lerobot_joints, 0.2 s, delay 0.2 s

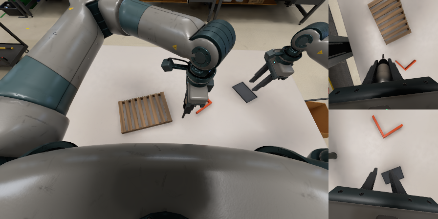R joints 53 71 -55 110 -100 92 -53, 509 -465 196, 0 3 -100, 100 -3 0, 44. L joints 89 0 -84 126 -87 96 35, 326 -86 295, 0 0 -100, 100 -3 0, 36. Torso joints 772. Base. Camera 116 -2 714, 42 1 -91, 2 -100 0
{"right_j1.pos": 52.7, "right_j2.pos": 71.4, "right_j3.pos": -54.7, "right_j4.pos": 110.3, "right_j5.pos": -99.5, "right_j6.pos": 92.3, "right_j7.pos": -53.1, "right_grip.pos": 34, "left_j1.pos": 88.6, "left_j2.pos": -0.4, "left_j3.pos": -84.0, "left_j4.pos": 126.4, "left_j5.pos": -87.4, "left_j6.pos": 95.6, "left_j7.pos": 35.0, "left_grip.pos": 28, "t1.pos": 771.9, "forward.pos": 0.0, "left.pos": 0.0, "turn_left.pos": 0.0}

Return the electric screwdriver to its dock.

{"right_j1.pos": 53.1, "right_j2.pos": 71.7, "right_j3.pos": -54.8, "right_j4.pos": 109.9, "right_j5.pos": -100.2, "right_j6.pos": 93.2, "right_j7.pos": -53.7, "right_grip.pos": 34, "left_j1.pos": 88.7, "left_j2.pos": -0.4, "left_j3.pos": -83.9, "left_j4.pos": 126.3, "left_j5.pos": -87.1, "left_j6.pos": 95.7, "left_j7.pos": 35.0, "left_grip.pos": 0, "t1.pos": 772.0, "forward.pos": 0.0, "left.pos": 0.0, "turn_left.pos": 0.0}
